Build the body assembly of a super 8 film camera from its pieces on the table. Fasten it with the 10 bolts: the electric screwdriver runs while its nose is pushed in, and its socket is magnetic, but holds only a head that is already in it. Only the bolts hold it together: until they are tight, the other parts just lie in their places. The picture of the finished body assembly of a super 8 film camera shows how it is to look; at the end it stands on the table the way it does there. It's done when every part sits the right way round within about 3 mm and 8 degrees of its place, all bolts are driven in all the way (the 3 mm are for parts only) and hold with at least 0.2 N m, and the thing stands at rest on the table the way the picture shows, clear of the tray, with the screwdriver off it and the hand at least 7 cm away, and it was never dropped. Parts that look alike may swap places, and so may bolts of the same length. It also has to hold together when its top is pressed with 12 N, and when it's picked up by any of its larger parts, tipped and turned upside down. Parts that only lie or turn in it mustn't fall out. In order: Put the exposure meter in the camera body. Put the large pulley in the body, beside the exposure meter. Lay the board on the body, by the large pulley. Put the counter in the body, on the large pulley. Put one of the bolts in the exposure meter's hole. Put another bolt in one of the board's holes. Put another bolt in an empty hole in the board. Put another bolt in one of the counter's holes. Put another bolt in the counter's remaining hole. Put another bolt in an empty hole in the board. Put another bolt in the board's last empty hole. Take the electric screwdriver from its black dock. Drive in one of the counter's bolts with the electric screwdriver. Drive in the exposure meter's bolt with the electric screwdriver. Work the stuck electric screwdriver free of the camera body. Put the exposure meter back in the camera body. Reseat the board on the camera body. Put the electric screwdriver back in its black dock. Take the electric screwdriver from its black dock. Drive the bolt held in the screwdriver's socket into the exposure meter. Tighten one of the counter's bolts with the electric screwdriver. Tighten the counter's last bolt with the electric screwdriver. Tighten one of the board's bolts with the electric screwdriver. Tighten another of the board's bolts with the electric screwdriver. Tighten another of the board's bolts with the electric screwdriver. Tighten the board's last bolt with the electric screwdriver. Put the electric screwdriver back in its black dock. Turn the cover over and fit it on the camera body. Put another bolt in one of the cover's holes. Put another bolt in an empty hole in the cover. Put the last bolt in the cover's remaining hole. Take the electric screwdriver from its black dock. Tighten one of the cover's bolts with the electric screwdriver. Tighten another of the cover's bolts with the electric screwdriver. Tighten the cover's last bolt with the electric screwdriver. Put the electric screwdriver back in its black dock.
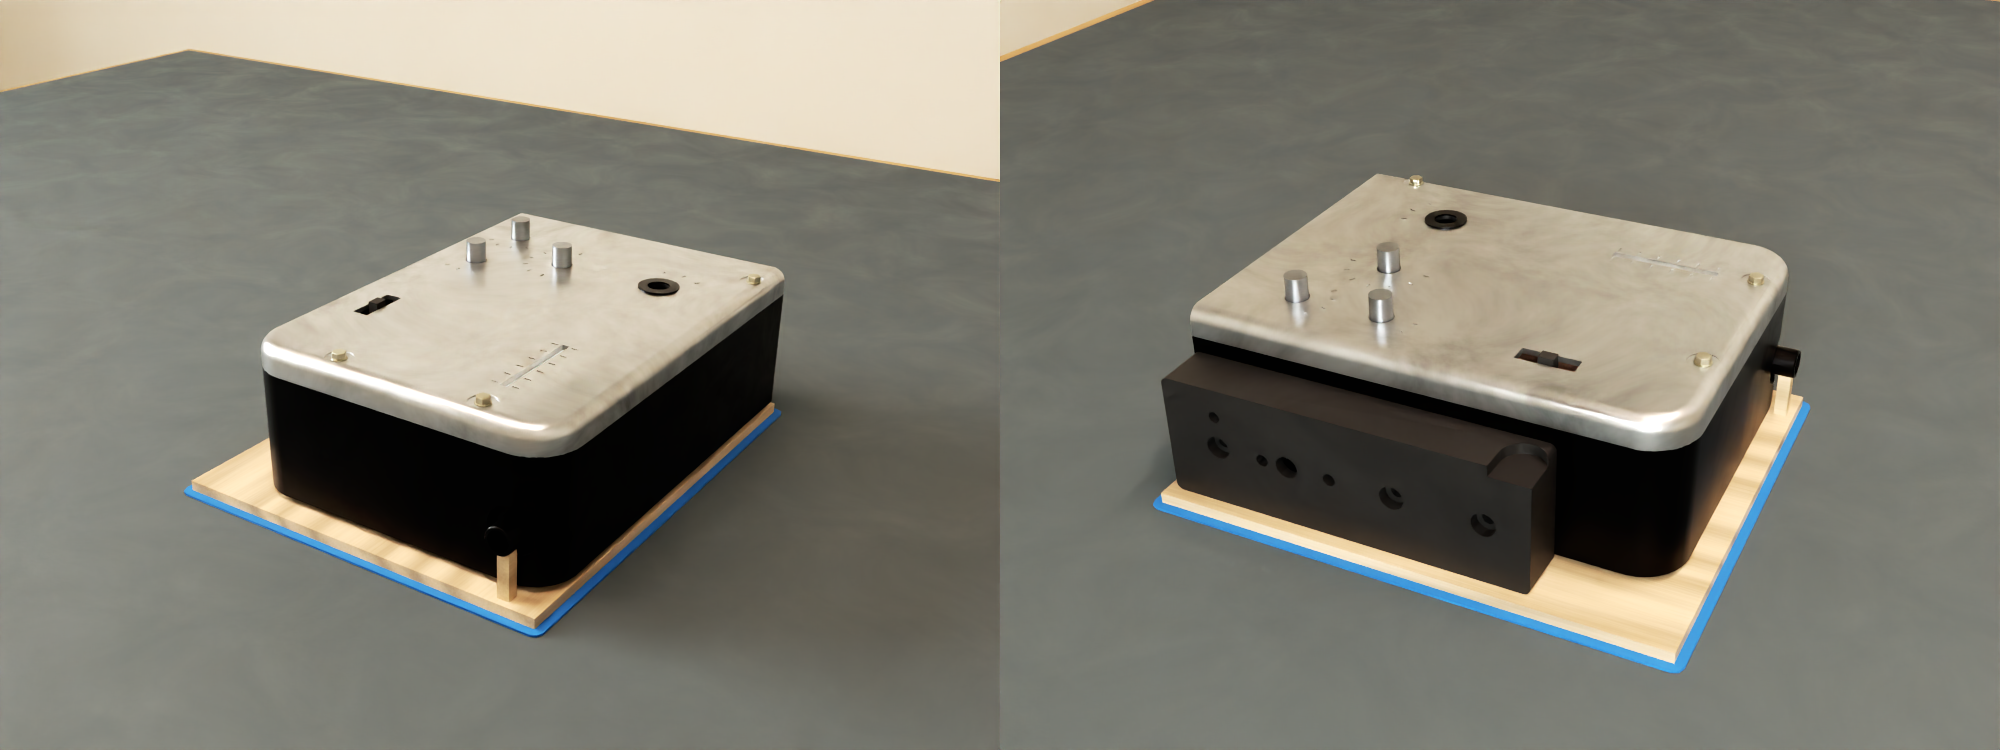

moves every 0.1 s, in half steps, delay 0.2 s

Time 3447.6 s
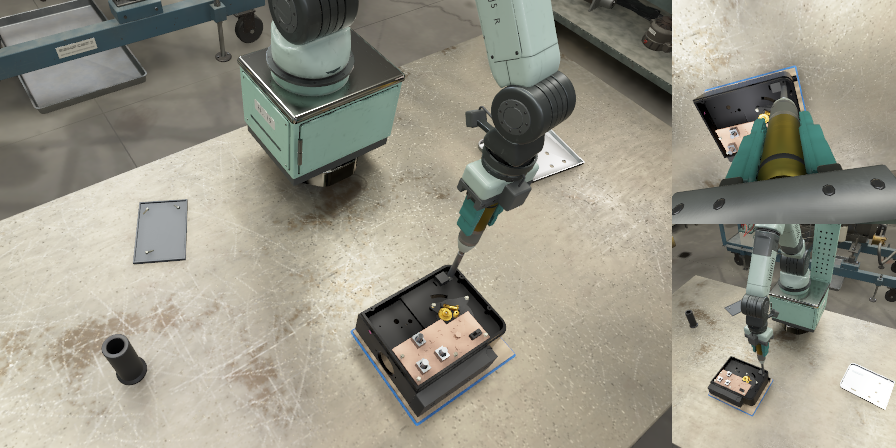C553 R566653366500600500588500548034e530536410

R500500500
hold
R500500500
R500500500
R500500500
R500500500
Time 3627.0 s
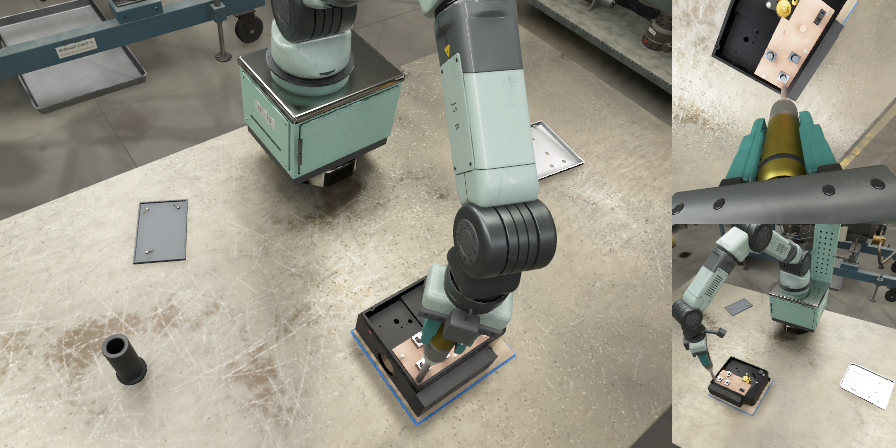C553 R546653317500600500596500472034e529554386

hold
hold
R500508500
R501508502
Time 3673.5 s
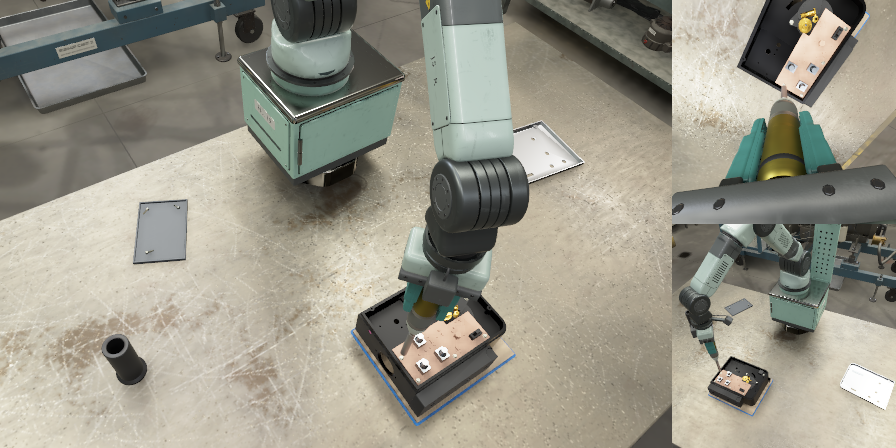C553 R540646327500600500596500473034e524544394

R438476487
R414476483
R398478483
R396480484
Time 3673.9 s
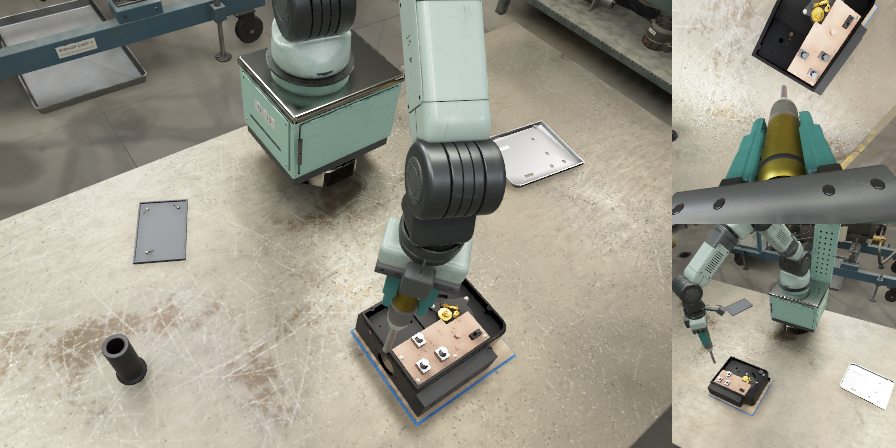C553 R529641324500600500596500472034e520542395

R394480485
R394480485
R391484488
R391488492
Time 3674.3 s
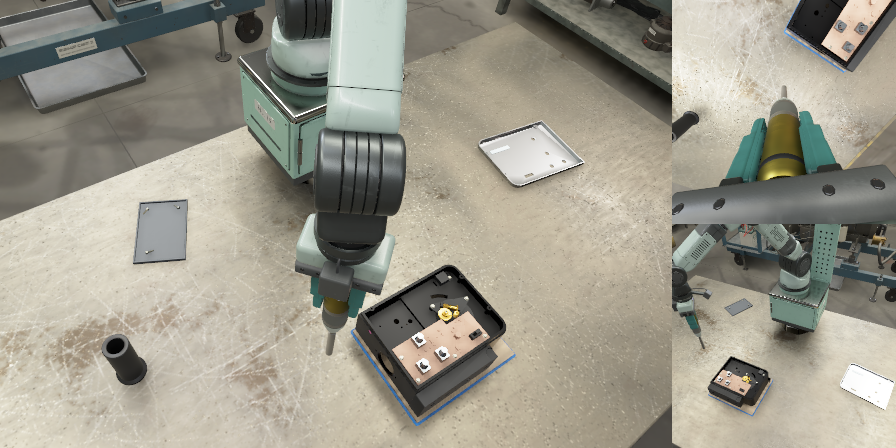C553 R507637321500600500596500473034e511541394

R393490498
R391490499
R392494501
R392496501
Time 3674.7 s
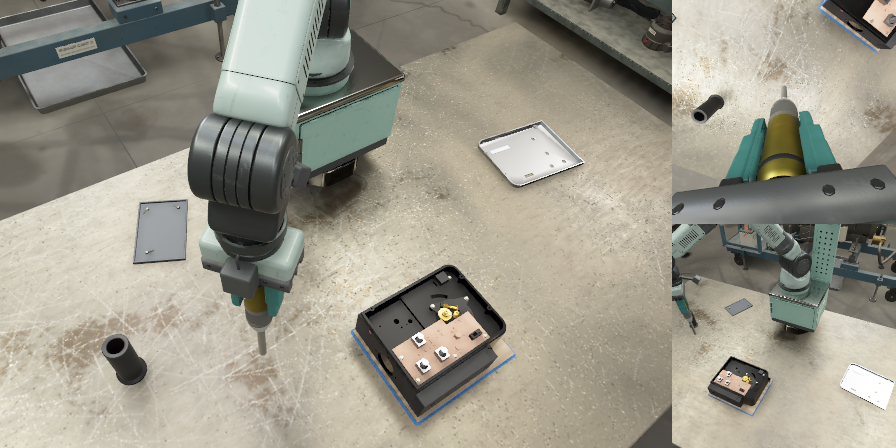C553 R483635320500600500596500473034e501541392

R389498503
R393500505
R387502511
R392504515
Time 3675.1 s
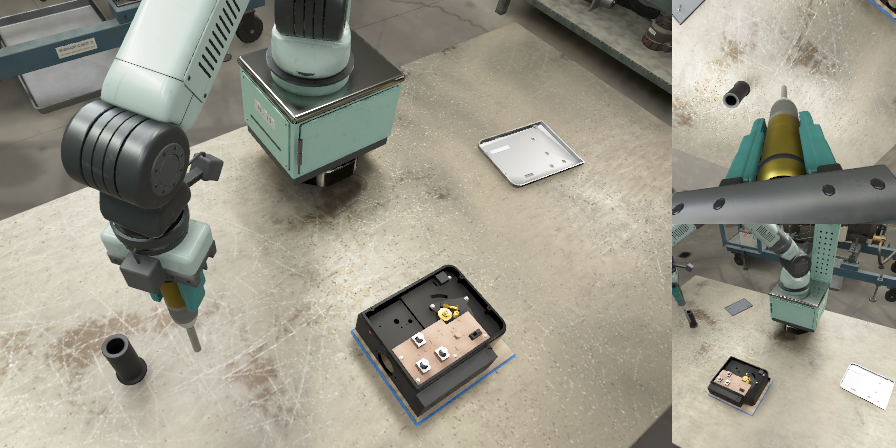C553 R460635320500600500596500473034e490543390

R405506514
R417506514
R443506510
R468506506
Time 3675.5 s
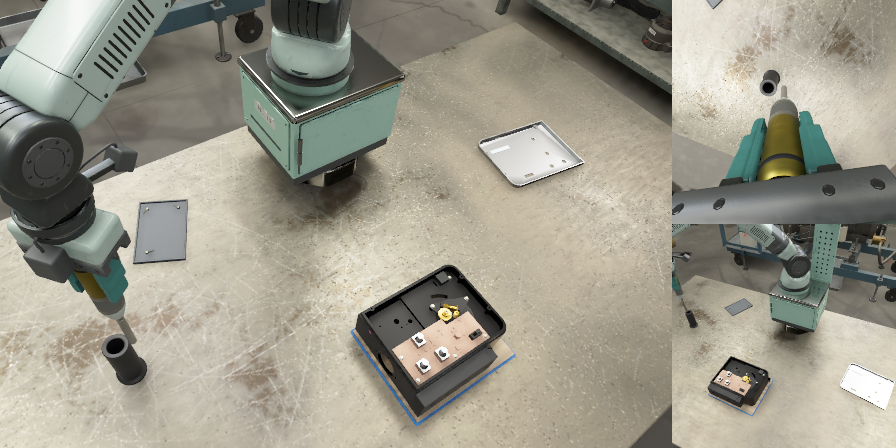C553 R436636324500600500596500473034e477548388

R488512503
R495516503
R500512500
R500506500
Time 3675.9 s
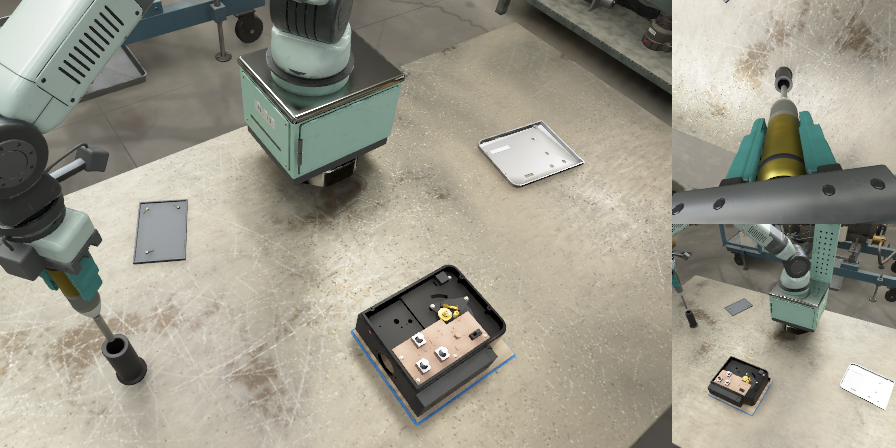C553 R431639325500600500596500472034e474550387

hold
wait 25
R500500500
R500506500
R500516500
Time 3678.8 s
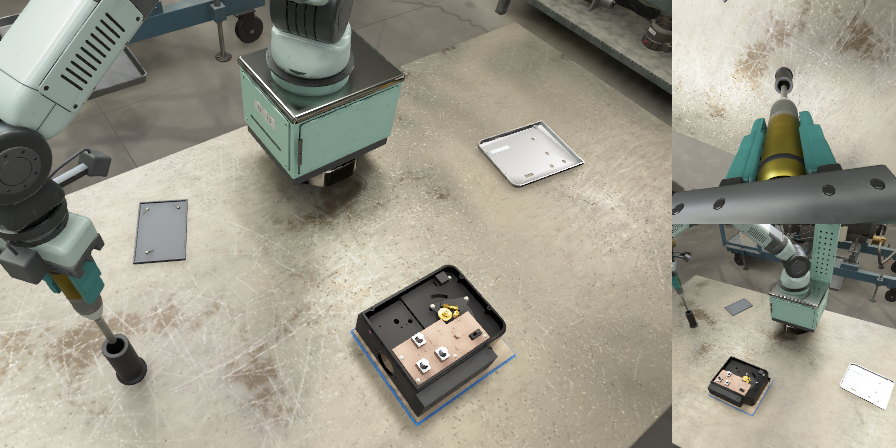C553 R431640325500600500596500472034e474550387

R500526500
R500540500
R500552500
R499560498
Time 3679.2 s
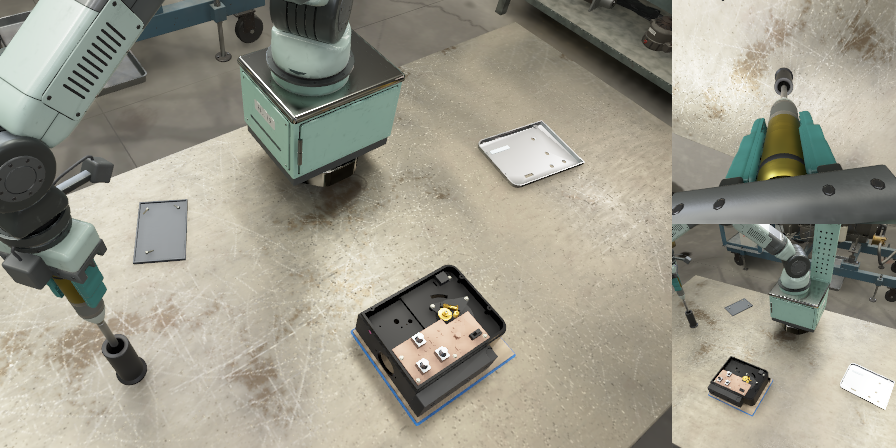C553 R431644324500600500596500473034e474551386

R500562500
R500562500
R500556500
R500544500
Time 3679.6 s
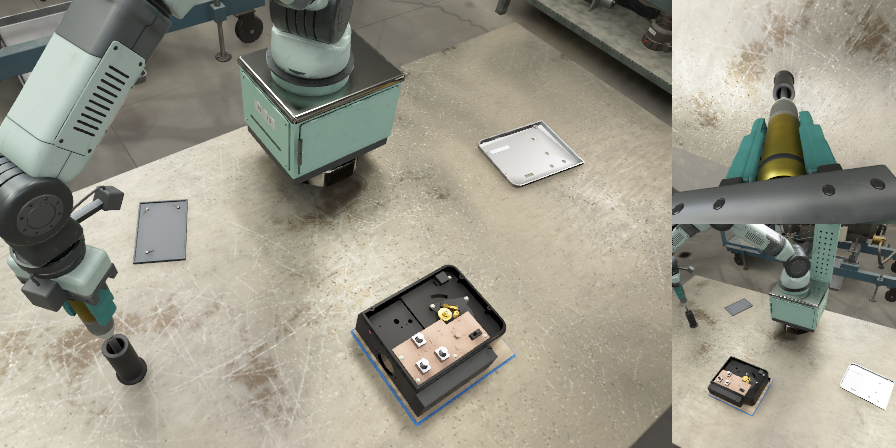C553 R431658324500600500596500473034e471558381

R500528500
R500518500
R500510500
hold
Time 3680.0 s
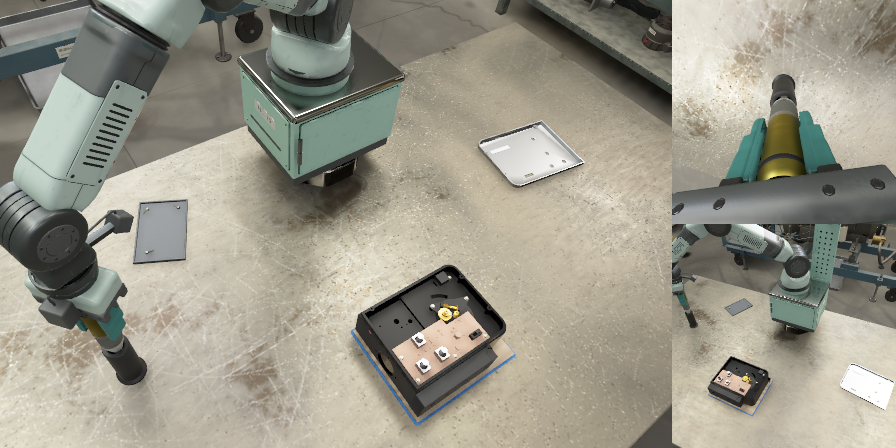C553 R431667324500600500596500473034e470561379

hold
hold
hold
hold
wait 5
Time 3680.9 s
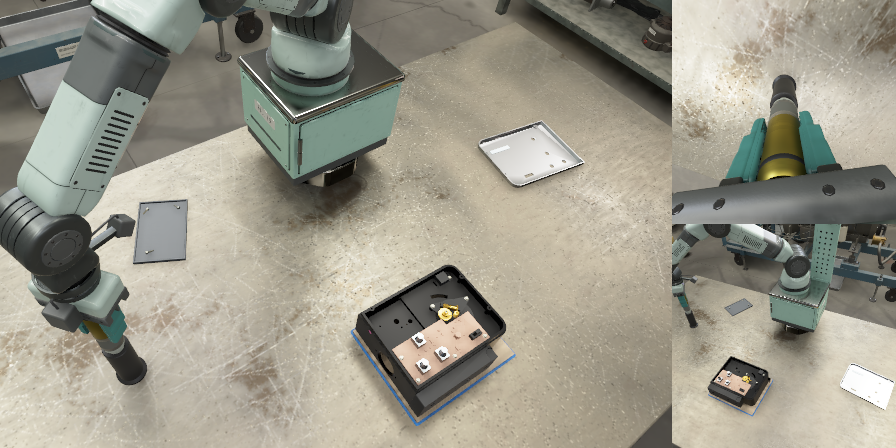C553 R431668324499600500596501473034e470562378

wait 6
R501500502499500498527
hold
R500500500
hold
hold
hold
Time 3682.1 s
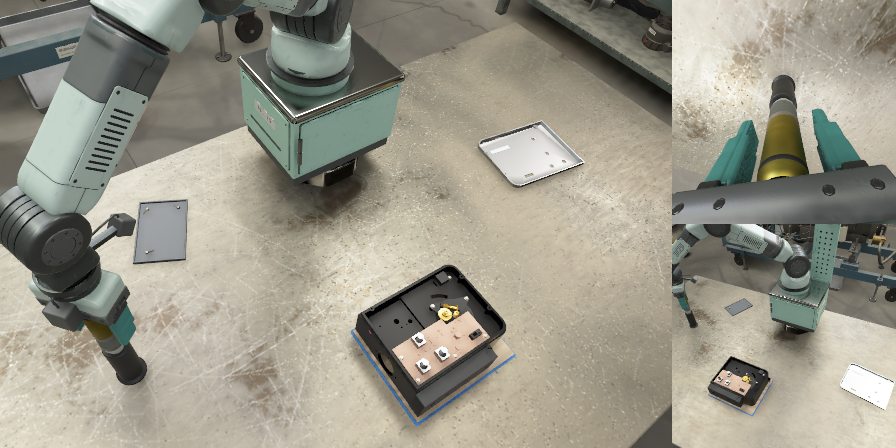C553 R431668324500600499596500473061e470562379

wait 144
R500496500
R500490500
R500470500
R500450500
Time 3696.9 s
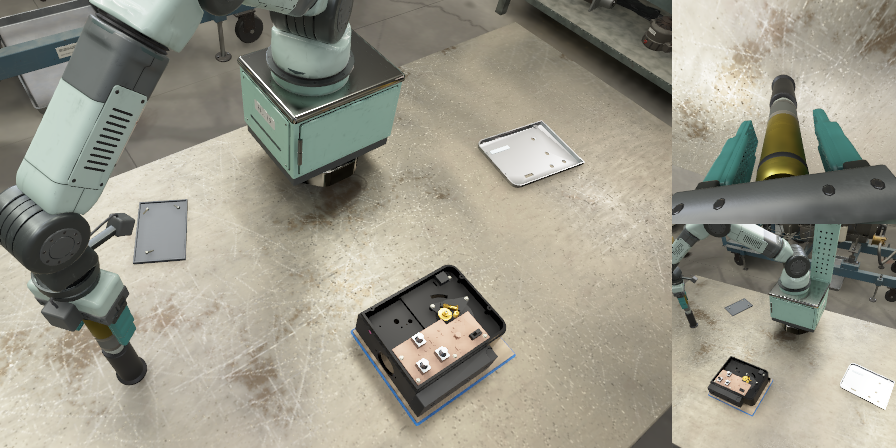C553 R431668324500600499596500473061e470562379

R502434499
R504428500
R515434498
R532444494502498499490
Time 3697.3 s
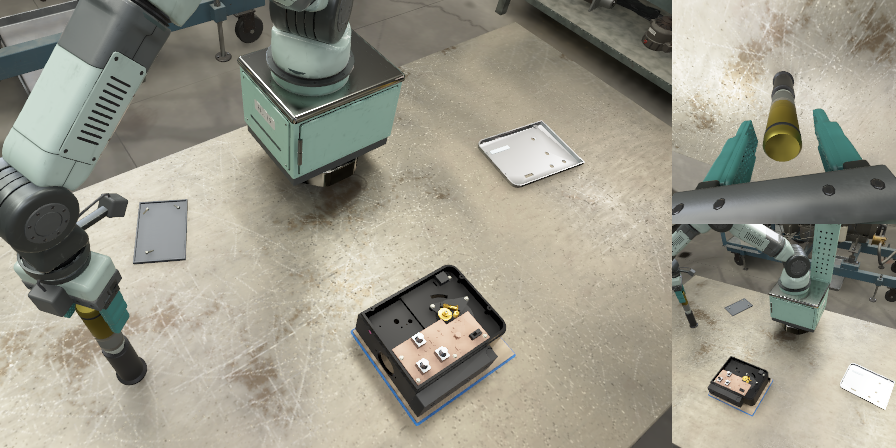C553 R431656324500600499596500473061e472557382

R559466492503496501500
R579486491501494502480
R595500490500492500500
R601506492499494498500
